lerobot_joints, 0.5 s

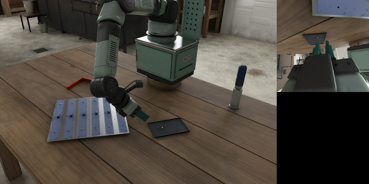R joints -9 71 18 76 9 69 32, 391 209 65, -65 21 -73, -31 -95 0, 20. Camera 975 748 609, -63 -61 -48, -70 72 0
{"j1.pos": -9.2, "j2.pos": 70.7, "j3.pos": 17.6, "j4.pos": 76.5, "j5.pos": 9.0, "j6.pos": 69.1, "j7.pos": 32.4, "grip.pos": 21}

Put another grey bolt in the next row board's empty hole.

{"j1.pos": -16.5, "j2.pos": 80.6, "j3.pos": 19.9, "j4.pos": 61.4, "j5.pos": 5.2, "j6.pos": 88.4, "j7.pos": 28.4, "grip.pos": 21}
